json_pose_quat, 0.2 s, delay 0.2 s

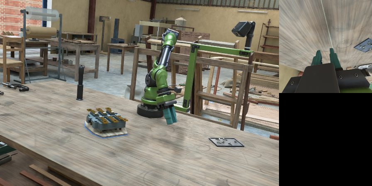R 342 307 119, 4 44 -90, -100 9 -1, 27. Camera 1481 820 532, -83 -51 -23, -54 83 10
{"arm": {"position": [0.342, 0.307, 0.119], "rotation": [0.170, -0.658, 0.717, 0.153], "gripper": 0.027}}

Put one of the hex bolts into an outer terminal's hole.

{"arm": {"position": [0.277, 0.383, 0.113], "rotation": [0.216, -0.687, 0.657, 0.224], "gripper": 0.024}}
